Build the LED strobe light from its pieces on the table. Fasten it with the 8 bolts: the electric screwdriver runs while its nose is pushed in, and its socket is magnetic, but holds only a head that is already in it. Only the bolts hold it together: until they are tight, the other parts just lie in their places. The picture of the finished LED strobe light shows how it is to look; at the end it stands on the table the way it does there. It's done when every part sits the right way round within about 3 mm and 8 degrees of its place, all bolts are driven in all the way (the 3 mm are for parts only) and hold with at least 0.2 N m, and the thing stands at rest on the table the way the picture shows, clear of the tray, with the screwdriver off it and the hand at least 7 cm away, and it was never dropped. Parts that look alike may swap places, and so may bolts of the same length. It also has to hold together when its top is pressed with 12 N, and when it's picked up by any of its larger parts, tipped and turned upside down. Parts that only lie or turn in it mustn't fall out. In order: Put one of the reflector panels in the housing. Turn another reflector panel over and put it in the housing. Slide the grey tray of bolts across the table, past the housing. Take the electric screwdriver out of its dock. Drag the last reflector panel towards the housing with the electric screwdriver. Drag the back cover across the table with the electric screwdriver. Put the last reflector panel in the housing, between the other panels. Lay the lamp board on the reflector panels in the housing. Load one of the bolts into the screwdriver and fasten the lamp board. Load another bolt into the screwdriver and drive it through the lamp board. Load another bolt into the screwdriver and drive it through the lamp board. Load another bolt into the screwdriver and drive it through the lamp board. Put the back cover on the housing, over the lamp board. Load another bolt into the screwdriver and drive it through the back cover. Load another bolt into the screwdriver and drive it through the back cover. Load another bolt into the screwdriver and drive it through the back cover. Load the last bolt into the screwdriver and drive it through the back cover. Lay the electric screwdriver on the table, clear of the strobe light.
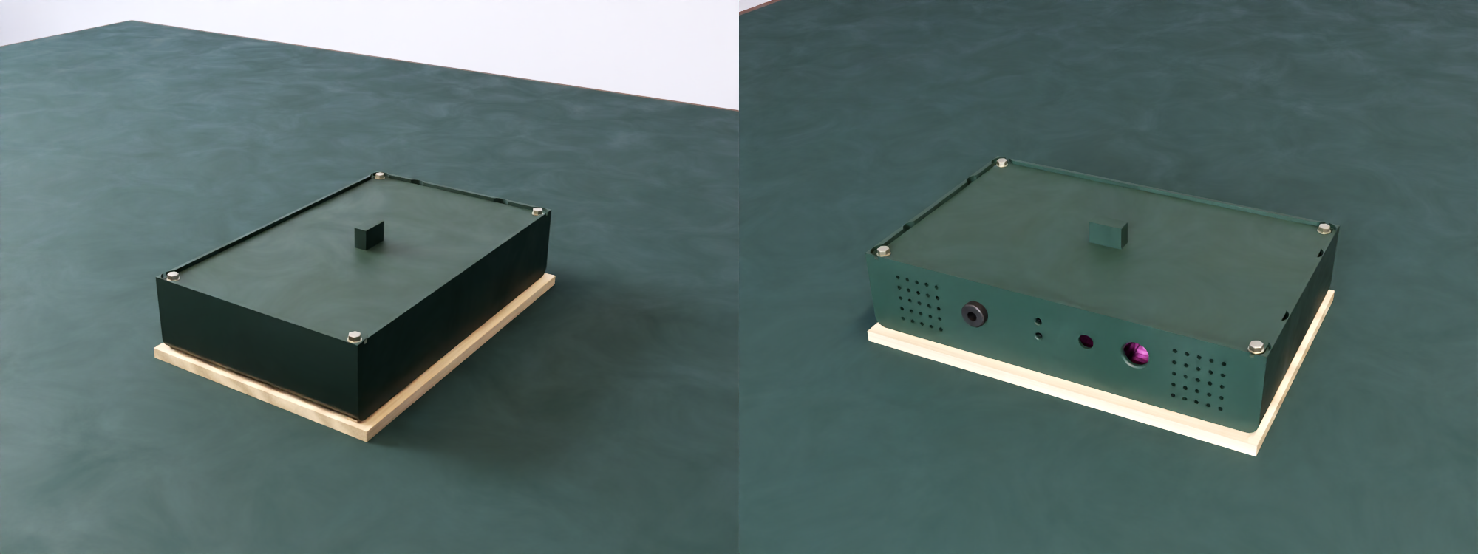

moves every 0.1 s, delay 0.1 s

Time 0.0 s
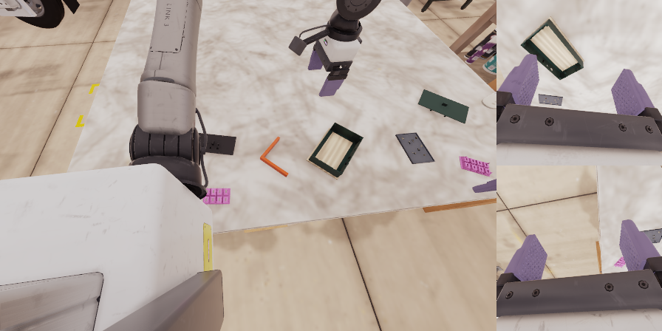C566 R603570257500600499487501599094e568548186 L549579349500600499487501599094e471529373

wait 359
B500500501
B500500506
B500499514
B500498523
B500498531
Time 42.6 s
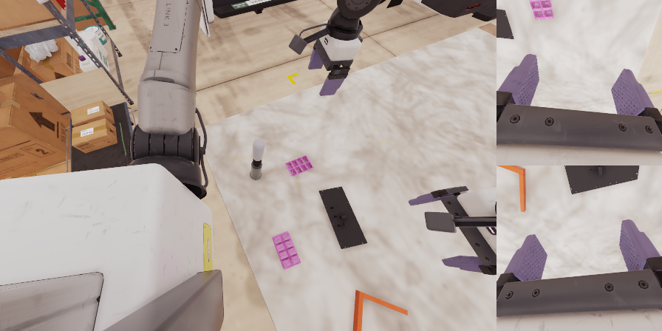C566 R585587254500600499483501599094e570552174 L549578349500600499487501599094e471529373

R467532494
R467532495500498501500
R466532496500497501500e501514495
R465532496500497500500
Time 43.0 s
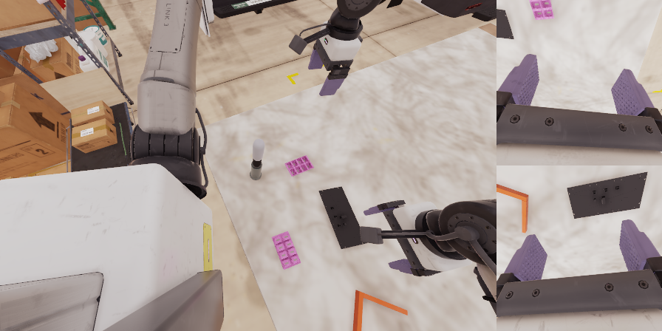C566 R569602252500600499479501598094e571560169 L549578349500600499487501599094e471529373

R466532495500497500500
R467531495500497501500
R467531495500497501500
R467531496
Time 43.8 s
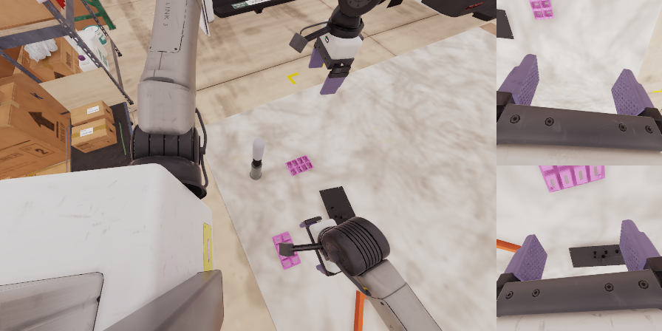C566 R541629248500600499471501596094e571575172 L549577349500600499487501599094e471528373

R481519497500498501500
R489511498
R496506499
R499502500
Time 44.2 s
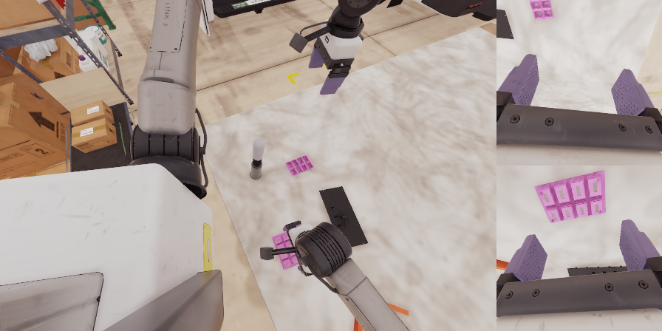C566 R534636246499600499469501595094e571579173 L549577349500600499487501599094e471528373

hold
hold
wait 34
R500501500
R500505499
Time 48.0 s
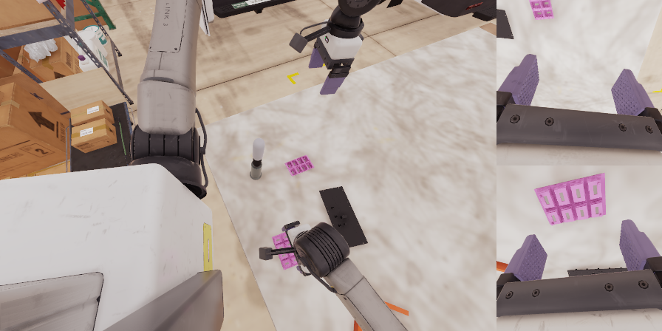C566 R533636246499600499469501595094e571580174 L549577349500600499487501599094e471528373

R499511498
R499519496500499499500
R498526495
R499525496
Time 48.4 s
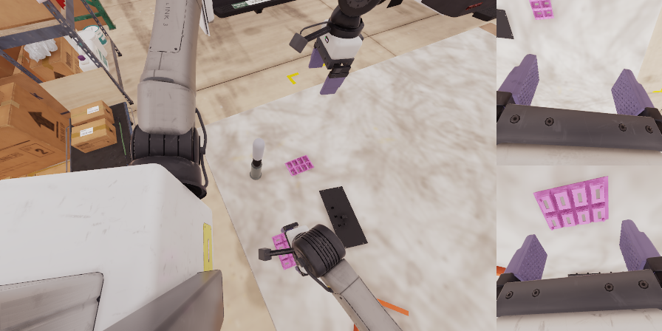C566 R533642245500600499468501595094e570584173 L549577349500600499487501599094e471528373

R499520497
R500514498
R500511499
R500508500
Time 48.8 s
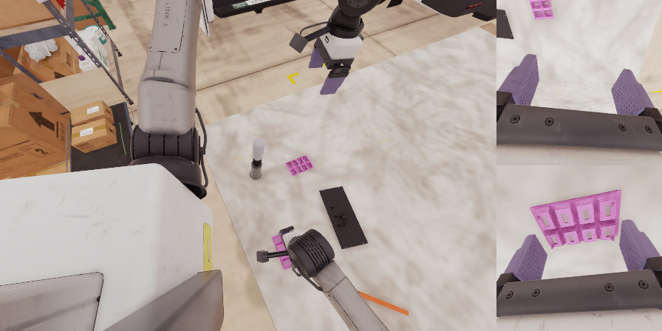C566 R533650244500600499468501595094e569589172 L549577349500600499487501599094e471528373

R500504501
R500501501
hold
hold
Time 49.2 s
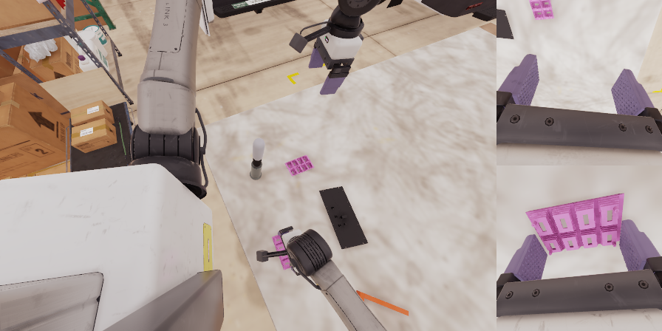C566 R533652244500600499468501595094e569589172 L549577349500600499487501599094e471528373

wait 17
R500500500500500500495
hold
hold
hold
R500500500500500500495
hold
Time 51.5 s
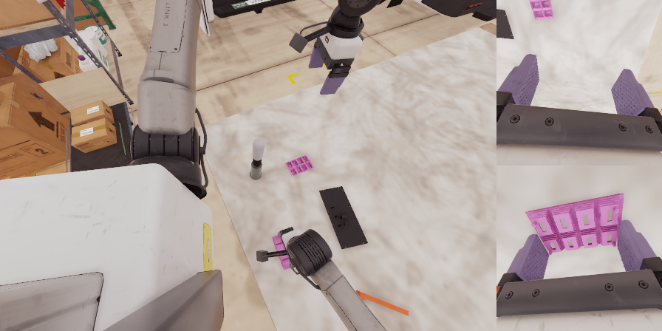C566 R533652244500600499468501595089e569589172 L549577349500600499487501599094e471528373

R500500500500500500495
hold
R500500500500500500495
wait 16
R500496500
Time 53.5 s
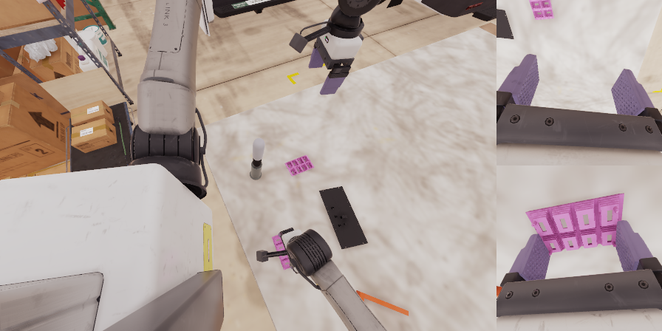C566 R533652244500600499468501595085e569589172 L549577349500600499487501599094e471528373

R500490501
R500480500
R500470499
R505466493500501500500
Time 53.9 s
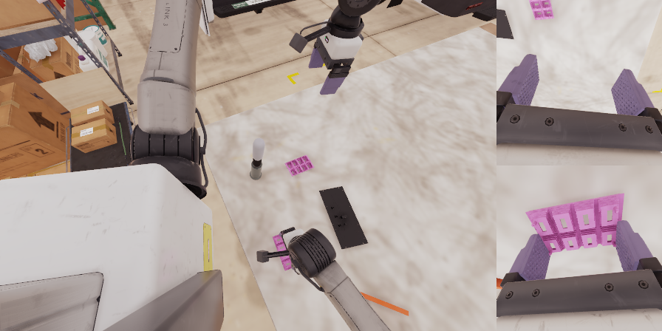C566 R533644244500600499468501595085e570584172 L549577349500600499487501599094e471528373

R512469485500503500500
R519480474500505501500
R524492464499507501500
R527500459499508500500
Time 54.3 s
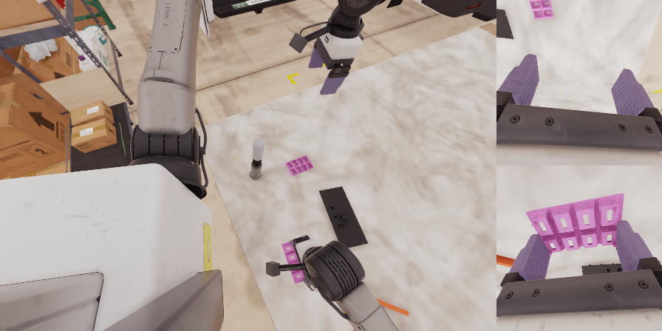C566 R540635234499600499475501597085e570578158 L549577349500600499487501599094e471528373

R529502459500508500500
R529502460500508500500
R529501461500508500500
R529501461500508500500
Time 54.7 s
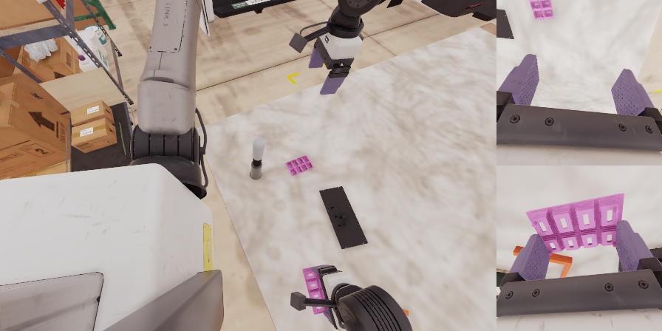C566 R553635217499600500486500599085e564576136 L549577349500600499487501599094e471528373

R529500461499508500500e482492460
R529500460499508499500
R529500460500508499500
R529501460500508500500
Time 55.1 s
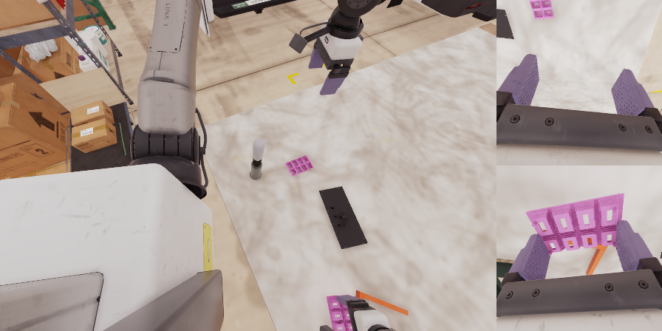C566 R565636200499600500498500600085e556574120 L549578349500600499487501599094e471529373

R529500460500509500500
R529501460500508500500
R529502459499508500500
R529502459499508500500e484495482
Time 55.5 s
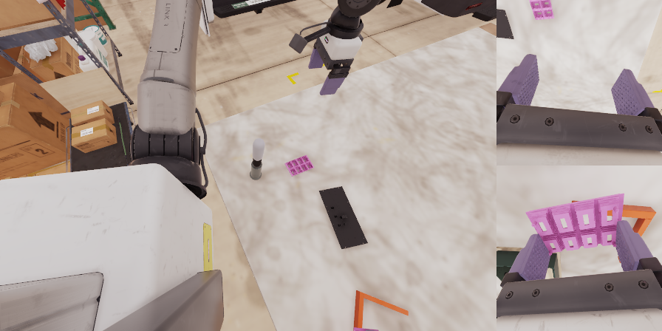C566 R576636185499600500509500600085e549573111 L549578349500600499487501599094e471529373

R530501459500508500500
R530500460500508499500
R529501461500508499500
R527502462500508500500
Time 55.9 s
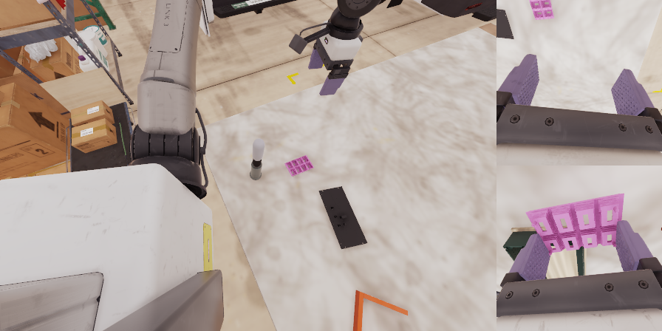C566 R589637168499600500521500598085e542572104 L549578349500600499487501599094e471529373

R527502463500508500500
R524501468499507500500
R520500474499506500500
R513500484
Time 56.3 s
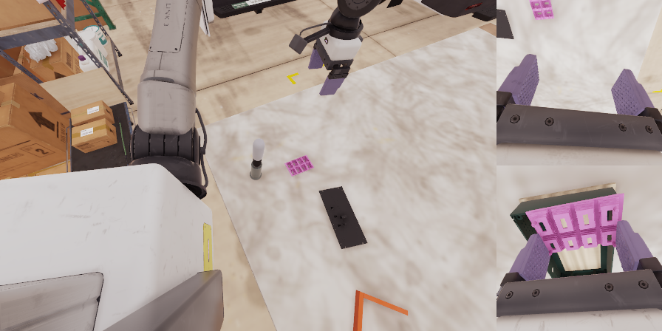C566 R600638153499600500532501595085e539573101 L549578349500600499487501599094e471529373

R506500492500501499500
R502500498
hold
R500500500
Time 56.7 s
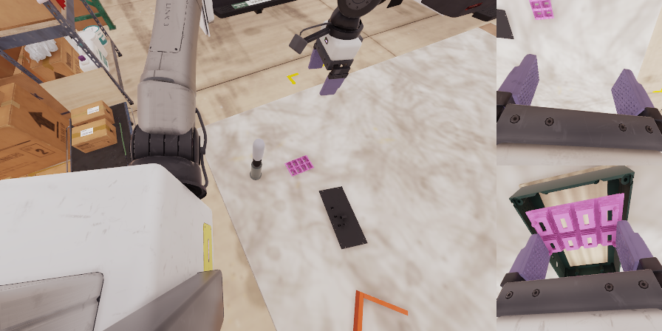C566 R603638150499600500534500594085e539573101 L549578349500600499487501599094e471529373

hold
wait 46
R500504499
R499509499
R498518499501500500500
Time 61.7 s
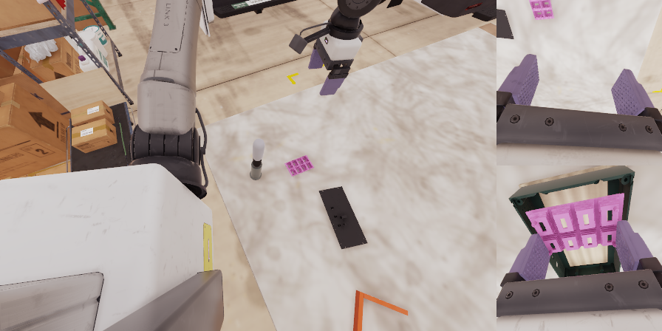C566 R603639149499600500533500594085e539574101 L549578349500600499487501599094e471529373

R499525499
R500523499e503506503
R501516500
R501510500
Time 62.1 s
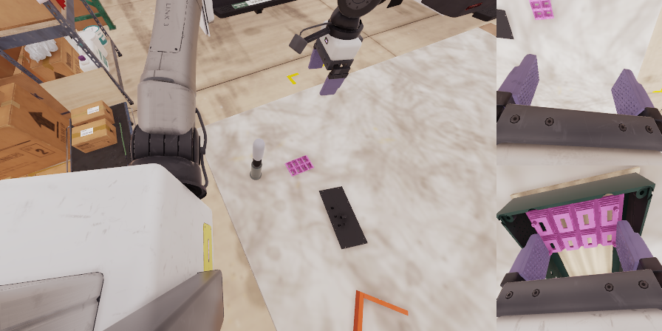C566 R602647149499600501534500594085e540576102 L549578349500600499487501599094e471528373

R500506500
R500504500
R500502500
R499501500
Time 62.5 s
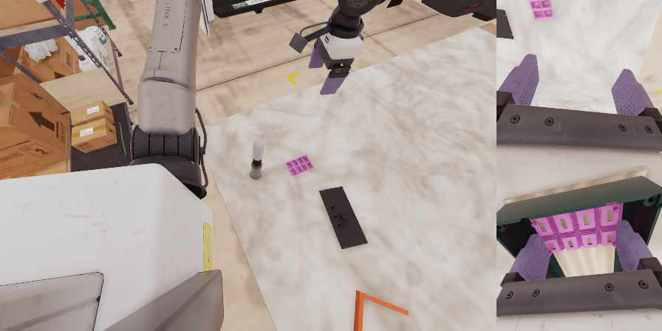C566 R603650149499600501534500594085e540577102 L549577349500600499487501599094e471528373

hold
hold
R498500501
hold
hold
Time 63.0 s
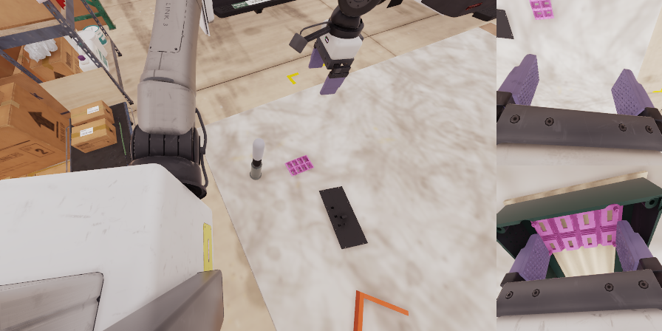C566 R602650149500600500533500594085e540577102 L549577349500600499487501599094e471528373

hold
hold
hold
hold
hold
hold
hold
hold
R499501500
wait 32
R499500500500500500514
R499500500500500500505
hold
hold
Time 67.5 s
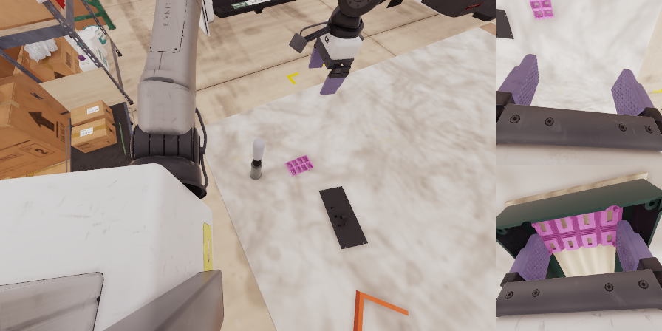C566 R602650149500600500534500594087e540577102 L549577349500600499487501599094e471528373

hold
hold
hold
hold
hold
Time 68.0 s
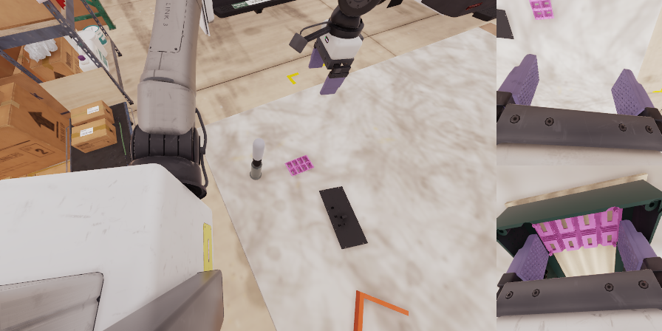C566 R602650149500600500534500594090e540577102 L549577349500600499487501599094e471528373

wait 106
R500498501
R500494501
R500488500
R500483499
R500476499
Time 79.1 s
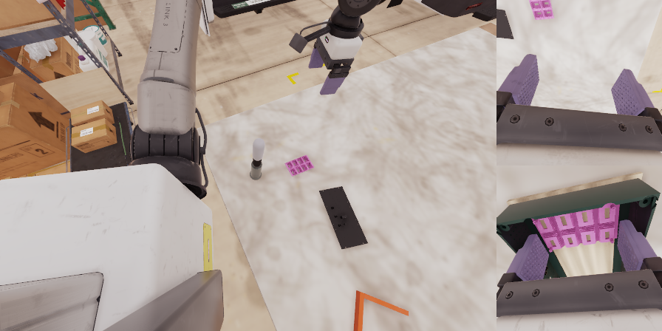C566 R602647149500600500534500594090e539576101 L549577349500600499487501599094e471528373

R500470500
R500472501
R500478501
R500487500
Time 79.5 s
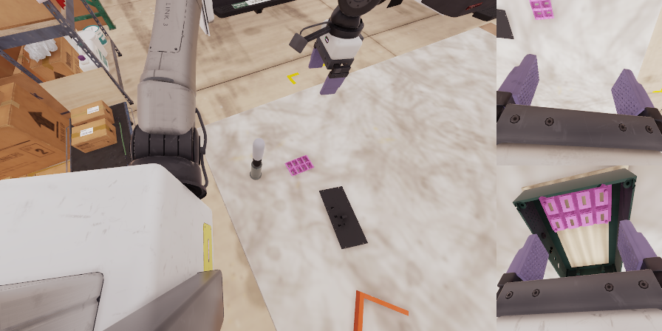C566 R602636149500600500534500594090e538572100 L549577349500600499487501599094e471528373

R500494499
hold
hold
hold
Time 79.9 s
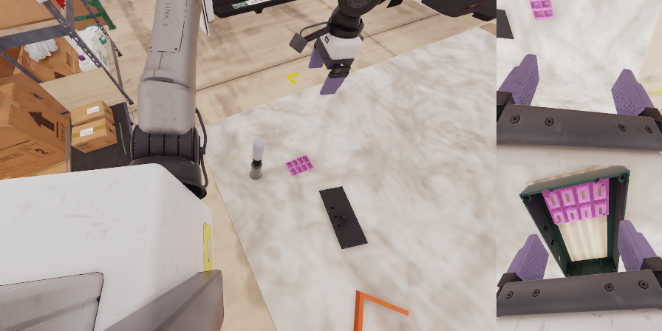C566 R602633149500600500534500594090e538571099 L549577349500600499487501599094e471528373

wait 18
B500500505
B500500516
R500500501 B500500531
B500500546
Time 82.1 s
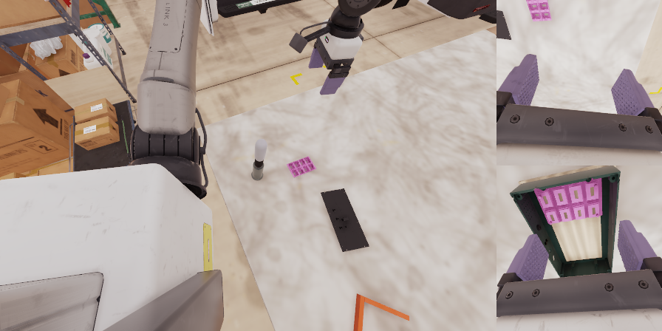C566 R602632149500600500534500594090e536571099 L549578349500600499487501599094e473528373

B500500558
B500500566
B500500571
B500500572
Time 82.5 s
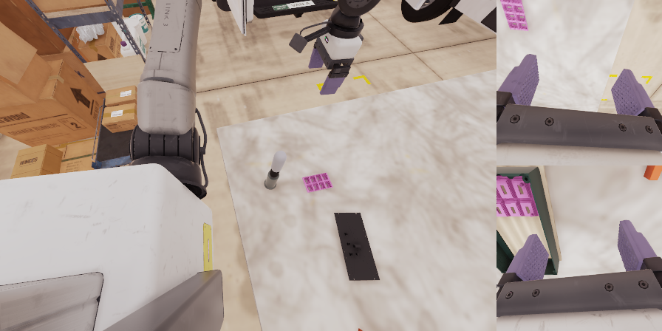C566 R602632149500600500534500594090e534571097 L549577349500600499487501599094e475528372

B500500571
B500500566
B500500558
B500500547
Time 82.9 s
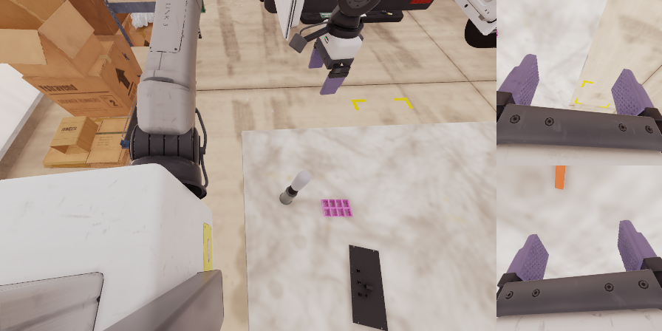C565 R602633149499600500534500594090e535571098 L549577349500600499487501599094e474529372

B500500534
B500500519
hold
hold
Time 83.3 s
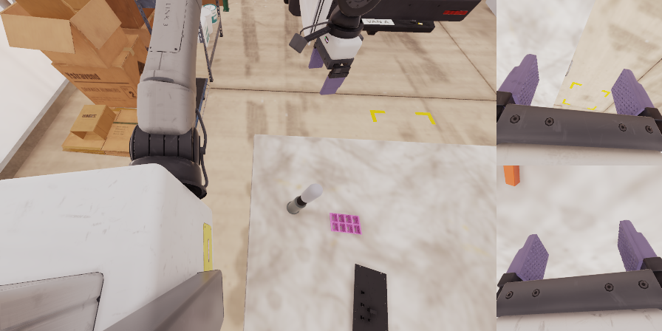C565 R602633149499600500534500594090e537571099 L549577349500600499487501599094e471529373

hold
hold
hold
hold
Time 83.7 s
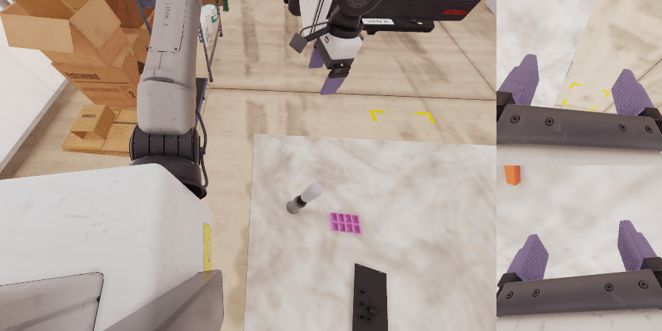C566 R602633149500600500534500594090e538571099 L549577349500600499487501599094e471528373

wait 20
R500500502
R499500507
R497500516500499500503
R495501528500498500500
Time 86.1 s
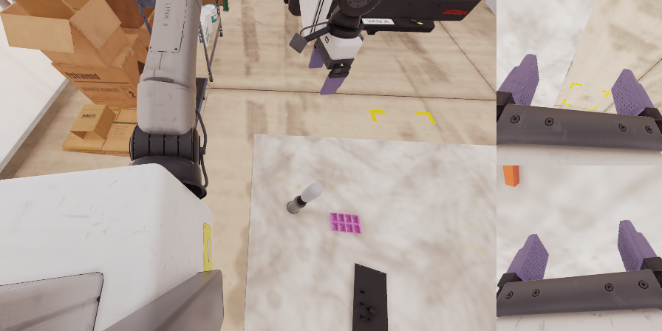C566 R602632150500600500534500594090e538571100 L549577349500600499487501599094e471528373

R494501539500498500500
R493501545500498500500
R492500548500497500496
R492501549500497500500
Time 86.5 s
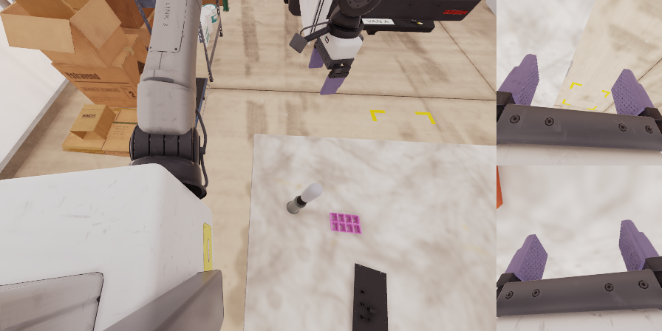C566 R599633165499600500531500595093e544572105 L549577349500600499487501599094e471528373

R492501549500498500500e523499527
R492501550500498500500
R492500550500497500505
R491501549501497500497
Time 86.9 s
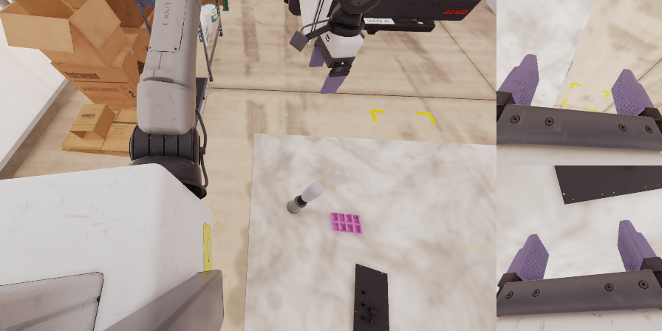C566 R595632186499600499528501596086e554571117 L549576349500600499487501599094e471528372

R491502548501497500496
R491502548500497500500
R492501548500498500500
R492500549500498500500
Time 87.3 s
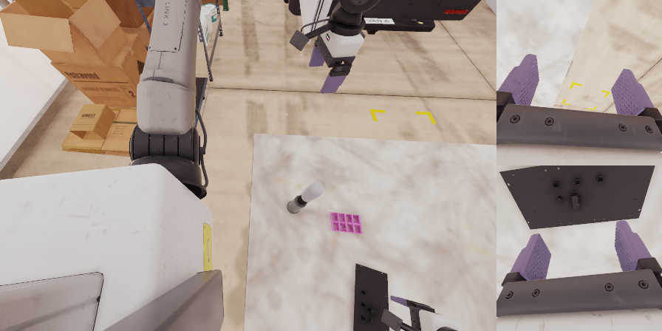C566 R591633207499600500523500597082e562573132 L549576349500600499487501599094e471528372

R492500549500497500497e514500542
R492501549500497500500
R492501549500497500500
R492502548500497500500
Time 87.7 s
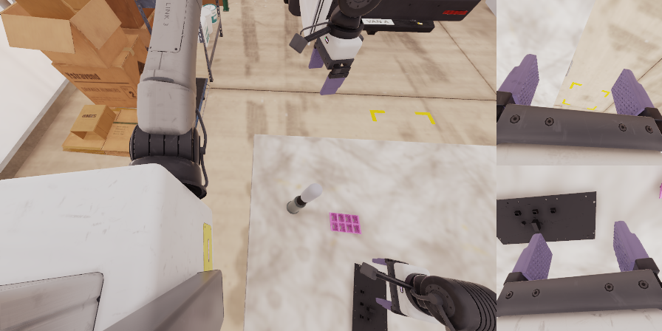C566 R588635228499600499520501598079e569575150 L549578349500600499487501599094e471528373

R492500548
R492501549501498500500
R493500546501497500497
R495500538500498500507
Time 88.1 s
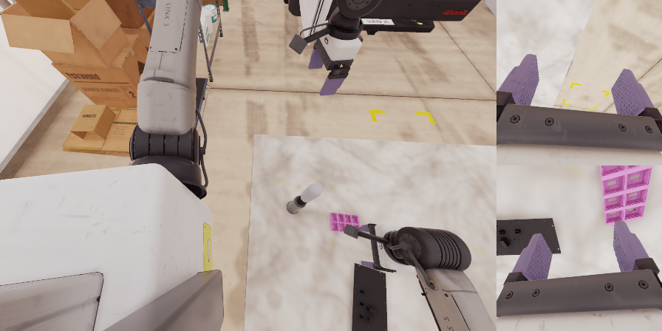C566 R585635249499600499516501599079e571577169 L549578349500600499487501599094e471528373

R496500527500499499500
R498500514
R499500505500499500500
hold
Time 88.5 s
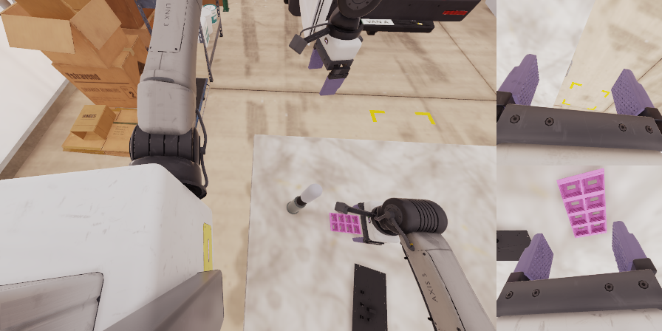C565 R583635262500600499514501599076e570577181 L549578349500600499487501599094e471529373

hold
hold
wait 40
R500501500
R500504501
